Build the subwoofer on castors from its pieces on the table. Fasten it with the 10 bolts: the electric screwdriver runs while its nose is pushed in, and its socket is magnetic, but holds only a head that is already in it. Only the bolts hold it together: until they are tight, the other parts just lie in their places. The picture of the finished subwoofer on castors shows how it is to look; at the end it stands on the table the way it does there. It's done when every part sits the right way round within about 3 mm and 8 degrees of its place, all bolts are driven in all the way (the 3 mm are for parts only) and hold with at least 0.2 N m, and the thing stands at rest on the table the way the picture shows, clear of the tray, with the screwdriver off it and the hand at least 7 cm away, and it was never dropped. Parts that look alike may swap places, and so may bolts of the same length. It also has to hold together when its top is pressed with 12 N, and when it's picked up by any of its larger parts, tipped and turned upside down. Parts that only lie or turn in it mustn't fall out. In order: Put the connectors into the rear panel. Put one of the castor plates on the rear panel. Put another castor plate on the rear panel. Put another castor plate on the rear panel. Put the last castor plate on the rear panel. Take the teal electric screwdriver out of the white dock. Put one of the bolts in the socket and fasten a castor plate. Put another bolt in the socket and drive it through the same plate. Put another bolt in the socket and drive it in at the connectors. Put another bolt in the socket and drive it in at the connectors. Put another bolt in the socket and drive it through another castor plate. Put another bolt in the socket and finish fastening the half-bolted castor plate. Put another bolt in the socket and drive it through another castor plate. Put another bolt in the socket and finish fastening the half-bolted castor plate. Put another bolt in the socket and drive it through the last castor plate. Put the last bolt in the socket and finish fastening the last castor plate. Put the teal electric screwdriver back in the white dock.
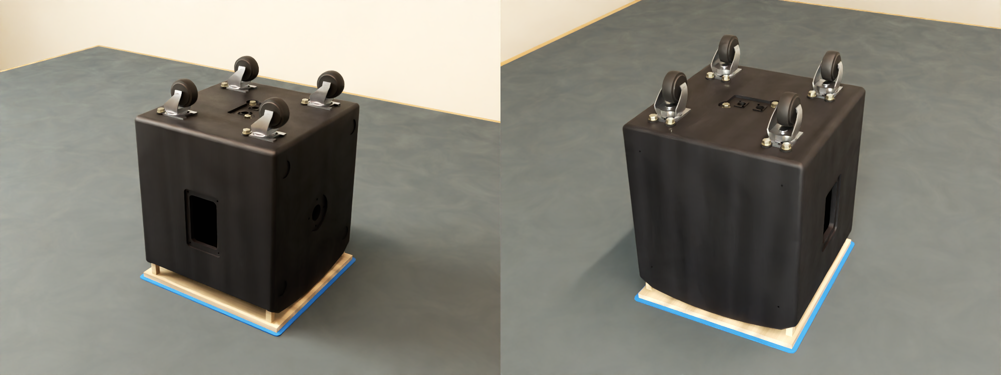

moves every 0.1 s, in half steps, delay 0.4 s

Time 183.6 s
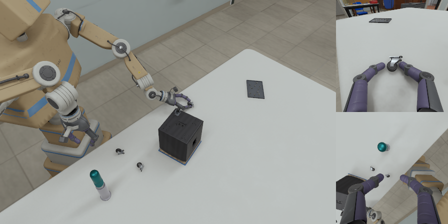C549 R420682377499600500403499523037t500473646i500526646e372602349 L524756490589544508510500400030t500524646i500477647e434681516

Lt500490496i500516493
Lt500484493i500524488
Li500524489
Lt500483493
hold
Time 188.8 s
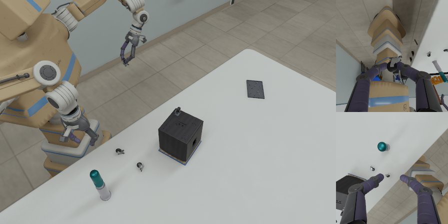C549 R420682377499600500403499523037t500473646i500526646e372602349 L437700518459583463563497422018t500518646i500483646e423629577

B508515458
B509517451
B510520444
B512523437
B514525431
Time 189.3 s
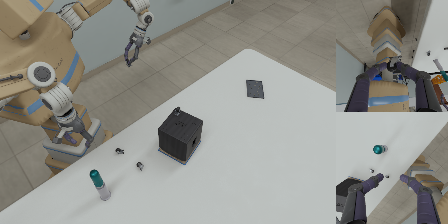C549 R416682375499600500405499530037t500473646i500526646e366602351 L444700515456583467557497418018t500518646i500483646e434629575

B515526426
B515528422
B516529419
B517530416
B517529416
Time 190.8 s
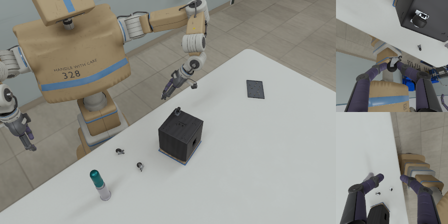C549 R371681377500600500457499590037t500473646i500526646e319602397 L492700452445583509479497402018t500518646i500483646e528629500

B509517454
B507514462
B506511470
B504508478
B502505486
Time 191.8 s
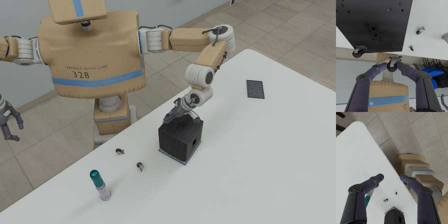C549 R355682387500600501489499599037t500473646i500526646e313602424 L494700419452583527448497415018t500518646i500483646e545629452

hold
Li500523490
hold
hold
hold
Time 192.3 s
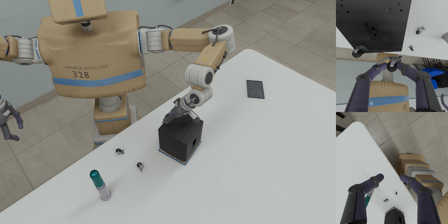C549 R355682387500600501489499599037t500473646i500526646e313602424 L494700419452583527448497415018t500518646i500483647e545629452

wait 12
L500500503
L502506506
L502516506500502500500
L501526504
L500530503
L500526503
L498518501
L498508501
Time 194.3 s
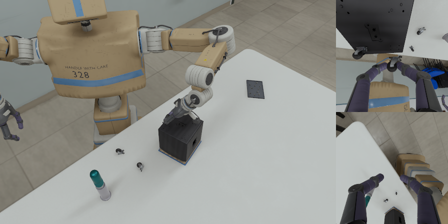C549 R355681388500600501489499599037t500473646i500526646e313602424 L494702419452583527447497415018t500518646i500483647e545630452

hold
hold
hold
hold
hold
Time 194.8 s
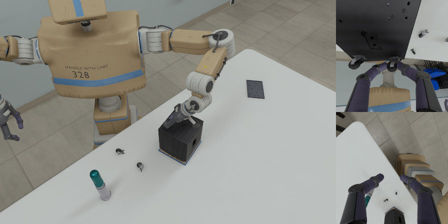C549 R355681388500600501489499599037t500473646i500526646e313602424 L495708419452583527447497415018t500518646i500483647e545633451

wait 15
L498500501
L498504501498502501500
L498508501
L498508501500502500500
L498506501
hold
L497502502
L497502502
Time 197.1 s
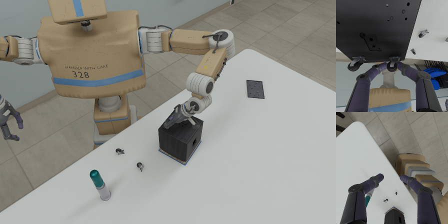C549 R355681388500600501489499599037t500473646i500526646e313602424 L494709419452583527446496416018t500518646i500483647e545633451

L500498503
hold
L500496503
hold
hold
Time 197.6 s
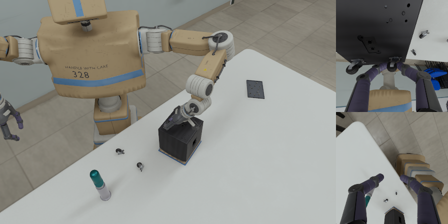C549 R355681388500600501489499599037t500473646i500526646e313602424 L494711419452583528446497416018t500518646i500483647e545634450

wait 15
L498498501
hold
L498500501
hold
hold
L500498503
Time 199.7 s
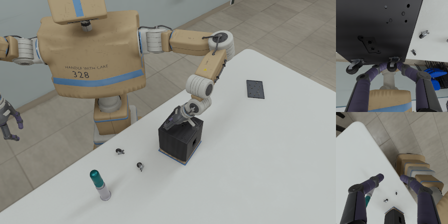C549 R355681388500600501489499599037t500473646i500526646e313602424 L494711419452583528446497416018t500518646i500483647e545634450

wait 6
Le504534495
hold
hold
hold
hold
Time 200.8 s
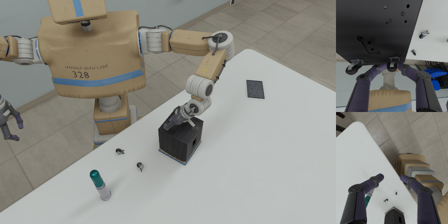C549 R355682388500600501489499599037t500473646i500526646e313602424 L494711419452583528446497416018t500518646i500483647e545634450

hold
hold
hold
hold
hold
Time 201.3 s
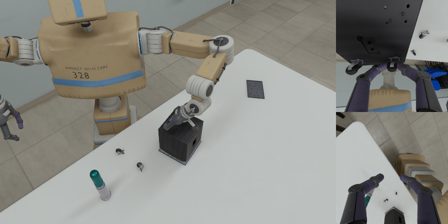C549 R355682388500600501489499599037t500473646i500526646e313602424 L494711419452583528446497416018t500518646i500483647e546638450

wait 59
Lt500489496i500516494
Lt500497499i500504499
Lt500502500i500499500
Lt500503500i500497500
Lt500506500i500493500
Lt500509500i500490500
Lt500506500i500493500
Lt500502500i500497500
R502502503 L500494503
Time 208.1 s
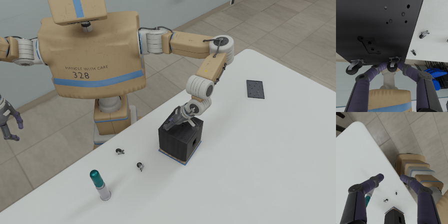C549 R355682388500600501489499599037t500473646i500526646e313602424 L494711419452583528446497416023t500521646i500481647e546638450

R517512503498504497500 L503480500e496482498
R536524502496506491500i500501500 L506464498
R556540503494510485500 L505450497e491460501
R571552504493514480500 L502444496499496496500e487452502
R578554504492514479500 L499438491500486483500e482442503
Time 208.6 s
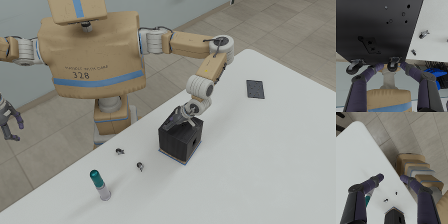C549 R356682388500600500489500599037t500473646i500526646e313602424 L495710419452583528446497416037t500527646i500473647e546638450

R584556505494514477500t500499500 L494438485499476471500e476432500
R583560503494514477500 L491448480500464461500e467430498
R583560503493514476500 L490456475496454456500
R583560503493514476500 L490460475492450454500e454436490
R585558506494514475500t500499500i500501500 L489460474491450455500
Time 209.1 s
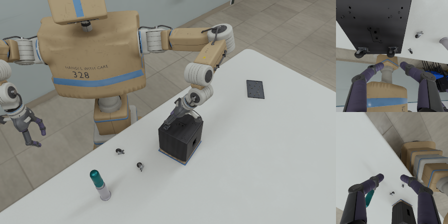C549 R373694388514599495500505600038t500473646i500527646e314609417 L496697417457587524452500412037t500527646i500473647e544627452

R585558509496514476500 L488464476488454462500e443438491
R586560508496514476500 L489468481487460468500
R586556504496514476500 L492476489490472478500
R584554502494514475500e544568472 L494484495494482487500
R584558505497514475500 L496492498495490493500
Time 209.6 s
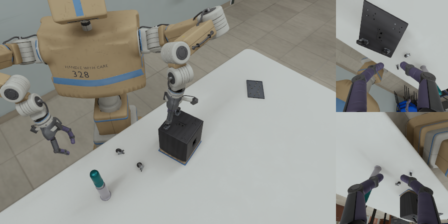C549 R396710388532594488514508599039t500472646i500528646e323620406 L495687409487599508493507400037t500527646i500473647e534610451

R582560506497514475500
R581560504497512475500 L500498503500500500500
R579554501497512475500t500499500i500501500e538584495
R570550500497510478500
R560542499497508482500
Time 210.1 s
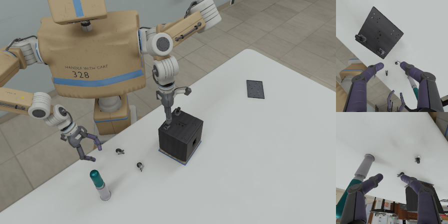C549 R419726389549585482528505596040t500471646i500528647e335637397 L494683406502600499513499401037t500527646i500473647e526602449

R543532502500506486500
R527518501498504490500
R510508500498502494500
hold
hold
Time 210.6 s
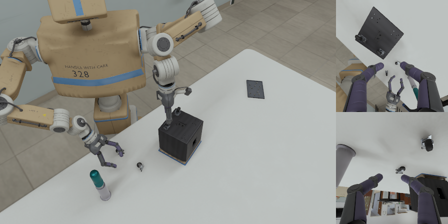C549 R438739389561575476537499593042t500470646i500529647e346658396 L494683406501600500513499401037t500527646i500473647e526602449

R498498501
hold
B496506499
B489516498
B484524497
B483527497
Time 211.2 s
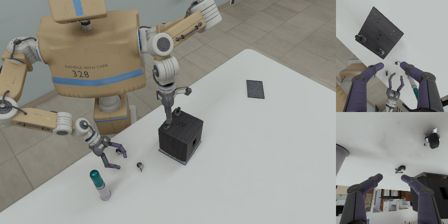C549 R440741389563573475538498592042t500470646i500529647e347662397 L494683406501600500513500401037t500527646i500473647e526602449

B486521497
hold
hold
hold
hold
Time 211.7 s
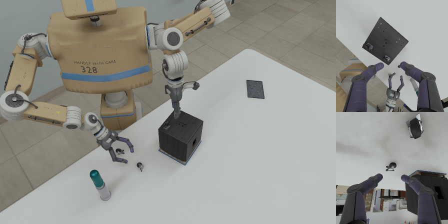C549 R449741397563573474539499592042t500470646i500529647e354662404 L503683414501600499512499401037t500527646i500473647e534602455

hold
hold
hold
hold
hold
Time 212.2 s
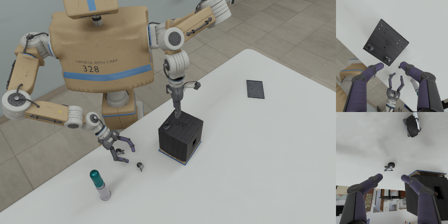C549 R449741397563573474539498592042t500470646i500529647e356663407 L503683414501600500512500401037t500527646i500473647e535602456

hold
hold
hold
hold
hold
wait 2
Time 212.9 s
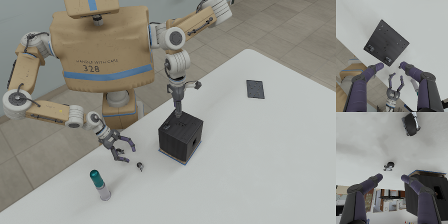C549 R449741397563573474539498592042t500470646i500529647e356662407 L503683414501600500512500401037t500527646i500473647e536602457

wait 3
R498498501
R499510498
R500522497
R508528494497498500500
R519530492
R523526494
R518518495
R508508497
hold
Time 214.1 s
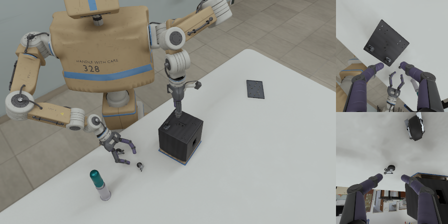C549 R450745396563573474539499592042t500470646i500529647e357666407 L503683414501600500512500401037t500527646i500473647e536602457

hold
hold
hold
hold
hold
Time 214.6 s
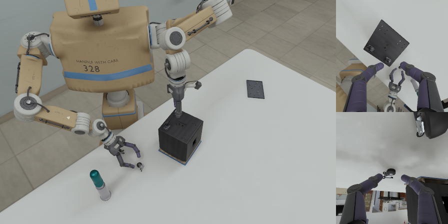C549 R454750395564573474538499592042t500470646i500529647e362670409 L503683414501600500512500401037t500527646i500473647e536602457

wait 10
R501500502
R504502499
R506504498
R505504497
R503504498
R504504499
R504504499
R506504498
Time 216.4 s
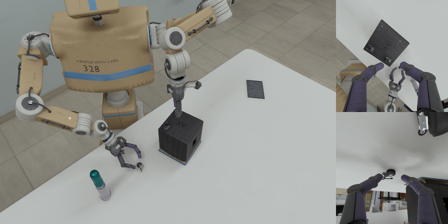C549 R455751394564573474538499592042t500470646i500529647e363670409 L503683414501600500512500401037t500527646i500473647e536602457

R506504498
R503506498
R502506499
R500506500500500500500
R498506501
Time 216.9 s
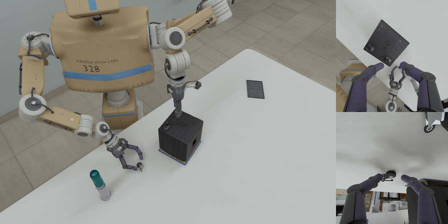C549 R457753393564573474538499592042t500470646i500529647e365672410 L503683414501600500512500401037t500527646i500473647e536602457

R498506501
R498496501
hold
hold
hold
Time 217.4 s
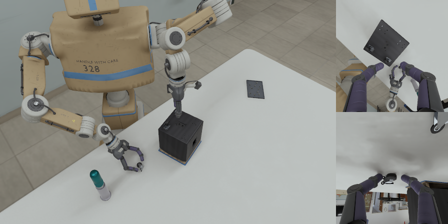C549 R458755393564573474538499592042t500470646i500529646e366673410 L503683414501600500512500401037t500527646i500473647e536602457

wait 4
Rt500501500i500499500
R498496501t500505500i500495500
hold
Rt500505500i500495500
Rt500505500i500495500
Rt500505500i500495500
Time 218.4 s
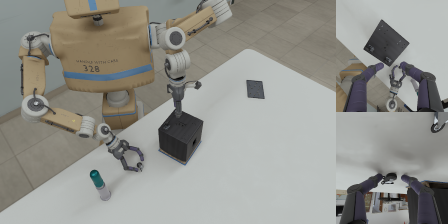C549 R458755393563573474538499592042t500470646i500529646e366673410 L503683414501600500512500401037t500527646i500473647e536602457

Rt500505500i500495500
Rt500505500i500495500
Rt500505500i500495500
Rt500503499i500496499
Rt500508497i500487495
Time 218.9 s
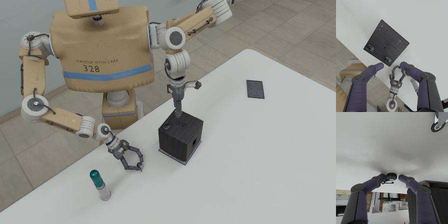C549 R458755393563573474538499592027t500479646i500522646e366673410 L503683414501600500512500401037t500527646i500473647e536602457

Rt500514493i500478490
Rt500516493i500477489
Rt500516493i500476490
hold
Ri500477490
hold
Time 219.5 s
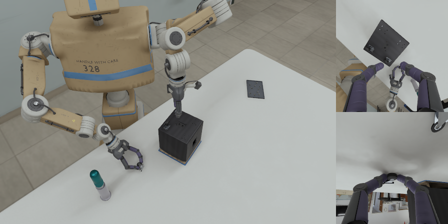C549 R458755393563573474538499592019t500482646i500518646e366673410 L503683414501600500512500401037t500527646i500473647e536602457

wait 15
R497492502
R497480502
R498468501503502498500
R498466501509508496500
R498472501520518491500
R497482500535536483500
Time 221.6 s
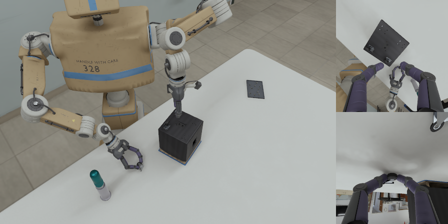C549 R458754393563573474538499592019t500483645i500518646e366673410 L503683414501600500512500401037t500527646i500473647e536602457

R496488498550548477500
R496492498558554474500
R496492498558554474500e478530510
R498492497560554475500
R498492497560554475500
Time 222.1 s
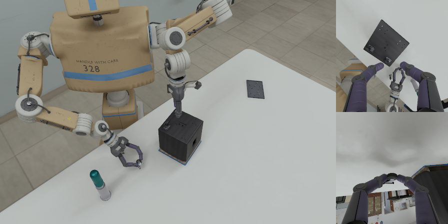C549 R458748393565572476554478581019t500483645i500518646e362672409 L503683414501600500512500401037t500527646i500473647e536602457

R496490498562552476500
R496490498560552478500
R496492498563552478500
R497492500564552480500
R497492500564550480500e496520512
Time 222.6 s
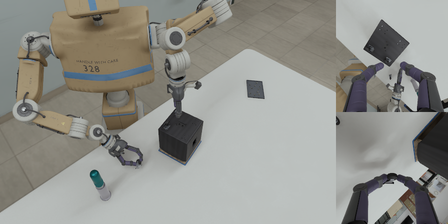C549 R457747392570569481571433523019t500483645i500518646e356681413 L503683414501600500512500401037t500527646i500473647e536602457

R498492497565550481500
R498492497568550482500
R499492498568550482500
R497492500567550485500
R497492500566546486500
